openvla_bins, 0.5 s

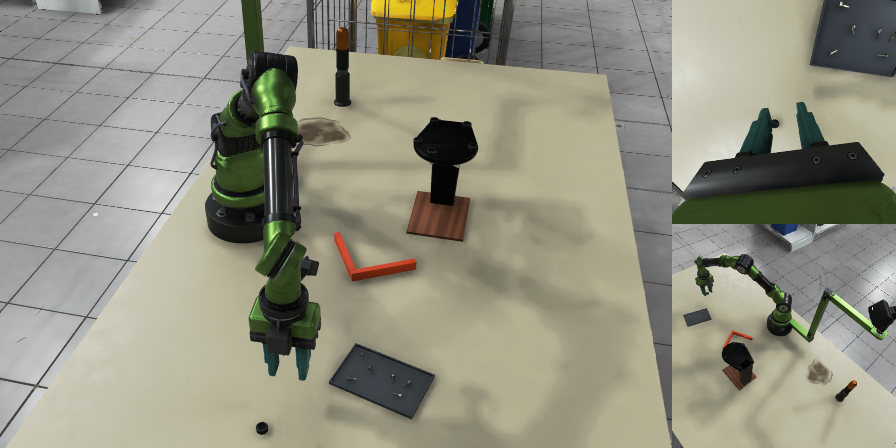R -72 217 1050, 1 78 62, 98 11 -15, 36. Camera 898, -1 -79 -61

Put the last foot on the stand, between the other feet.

101 175 119 127 126 126 124
